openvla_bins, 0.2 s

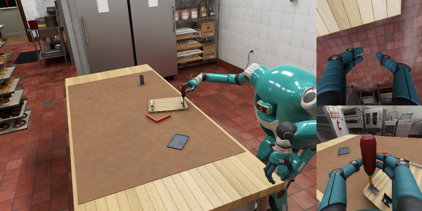R 196 -111 1877, -68 50 -53, -71 -27 65, 24, tips 0 -20 145, 12 20 146, -12 21 146. L 501 306 1041, 7 89 45, 100 -9 2, 29, tips 0 24 145, 12 -22 146, -12 -23 146. Base. Camera 1669, -7 -89 -45

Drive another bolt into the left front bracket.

129 129 129 128 128 128 18 128 128 128 128 128 128 128 128 128 128 128 128 128 128 128 59 128 128 128 128 128 128 128 128 128 128 128 128
